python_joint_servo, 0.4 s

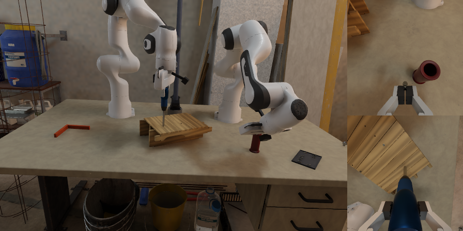R joints 20 -3 17 132 1 51 -39, 465 -62 266, 0 -1 -100, 96 -26 0, 37. L joints 20 39 -26 100 20 96 -2, 541 352 120, -74 -18 -65, -24 97 1, 2. Camera 1473 -35 515, -94 2 -33, 0 100 5
right.servo_j([0.343, -0.051, 0.290, 2.306, 0.018, 0.893, -0.682])
right.gripper.move(0.037)
left.servo_j([0.345, 0.686, -0.455, 1.741, 0.353, 1.672, -0.031])
left.gripper.move(0.002)

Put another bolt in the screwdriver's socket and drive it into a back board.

right.servo_j([0.343, -0.048, 0.291, 2.320, 0.018, 0.867, -0.682])
right.gripper.move(0.027)
left.servo_j([0.264, 0.649, -0.430, 1.846, 0.738, 1.741, 0.264])
left.gripper.move(0.000)
